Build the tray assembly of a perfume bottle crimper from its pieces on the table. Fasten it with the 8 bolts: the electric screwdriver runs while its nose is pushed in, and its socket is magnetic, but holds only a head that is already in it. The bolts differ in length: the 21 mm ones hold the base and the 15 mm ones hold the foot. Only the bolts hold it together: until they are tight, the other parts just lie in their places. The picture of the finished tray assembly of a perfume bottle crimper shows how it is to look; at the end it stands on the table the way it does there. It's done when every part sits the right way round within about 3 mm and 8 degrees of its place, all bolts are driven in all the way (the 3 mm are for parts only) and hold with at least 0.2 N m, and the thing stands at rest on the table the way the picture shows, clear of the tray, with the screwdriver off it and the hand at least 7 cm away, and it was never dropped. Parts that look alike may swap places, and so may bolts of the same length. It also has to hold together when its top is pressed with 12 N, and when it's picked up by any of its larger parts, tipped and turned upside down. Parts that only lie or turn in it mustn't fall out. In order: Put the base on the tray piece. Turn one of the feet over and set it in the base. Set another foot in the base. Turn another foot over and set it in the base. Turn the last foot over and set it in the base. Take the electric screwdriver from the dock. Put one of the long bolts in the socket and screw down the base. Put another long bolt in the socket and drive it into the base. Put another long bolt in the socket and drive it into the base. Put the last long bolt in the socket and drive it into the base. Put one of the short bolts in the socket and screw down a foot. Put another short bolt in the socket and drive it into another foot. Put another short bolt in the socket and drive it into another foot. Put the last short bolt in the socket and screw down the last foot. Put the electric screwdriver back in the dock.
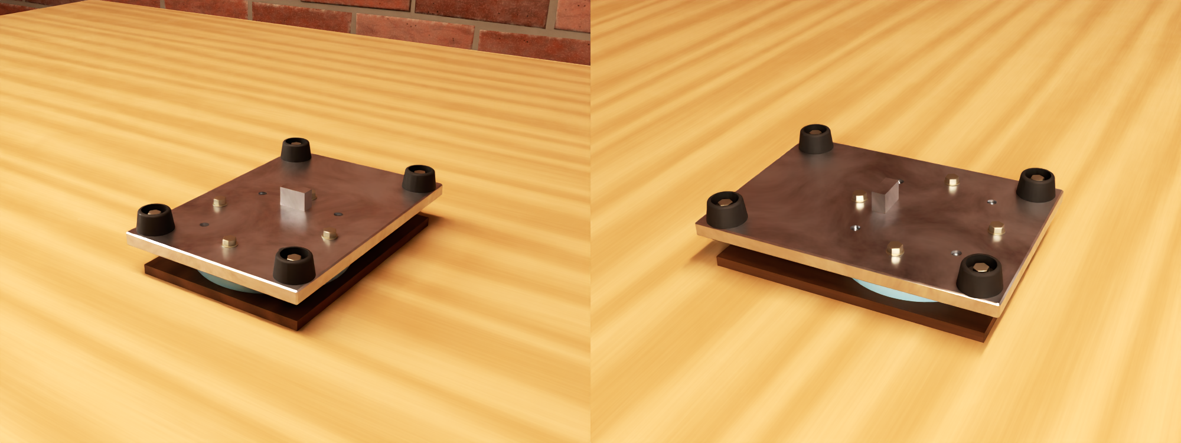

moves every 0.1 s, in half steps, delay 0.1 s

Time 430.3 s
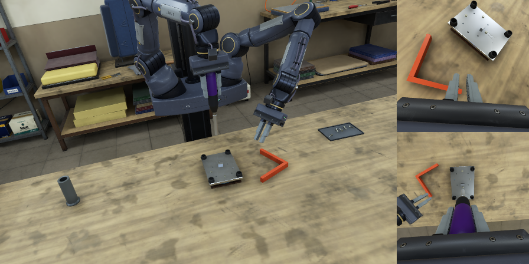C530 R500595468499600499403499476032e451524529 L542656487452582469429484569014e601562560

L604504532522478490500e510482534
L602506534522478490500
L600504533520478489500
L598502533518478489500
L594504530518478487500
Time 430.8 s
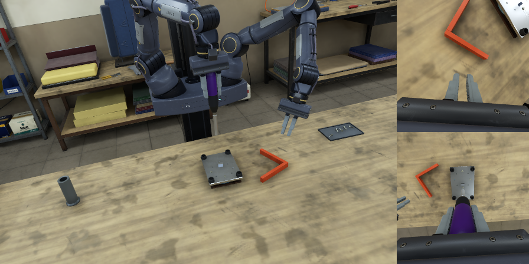C530 R500595468499600499403499476032e451524529 L569657496465591477415479549014e604556570

L595506526518478487500
L595504526518478487500
L599502529517476487500
L600504531515476486500e503502507
L602508532515476486500
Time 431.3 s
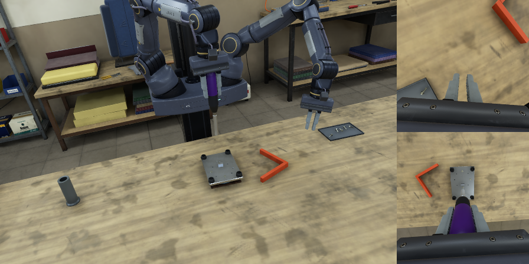C530 R500595468499600499403499476032e451524529 L596658503479597486405483527014e603552573

L598508533515476486500
L598504533513476484500
L594506532513476484500
L586510529511478486500
L567516524508484489500
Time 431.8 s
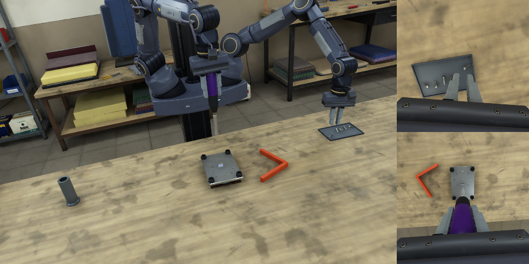C530 R500595468499600499403499476032e451524529 L622660512494600496400494504014e604554573

L548518518506488491500
L525518510
L508516503
L500512502500500498500
L498504502
